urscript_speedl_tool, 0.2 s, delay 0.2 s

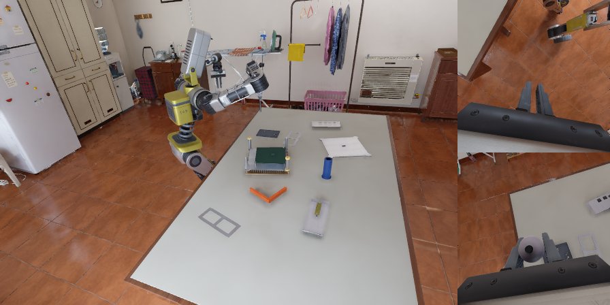R 159 568 1738, 25 82 51, 90 0 -44, 35. L -128 601 1967, -1 100 -1, -100 -1 -6, 11. Base. Camera 873, -5 52 85, 100 9 0

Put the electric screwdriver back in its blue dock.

speedl(in_tool([-0.032, 0.041, -0.023, -0.08, 0.00, 0.11]), a=5) # right
rq_move(221) # right
speedl(in_tool([0.025, -0.045, -0.004, 0.00, -0.04, 0.11]), a=5) # left
rq_move(230) # left
set_base([0.000, 0.000, -0.01])
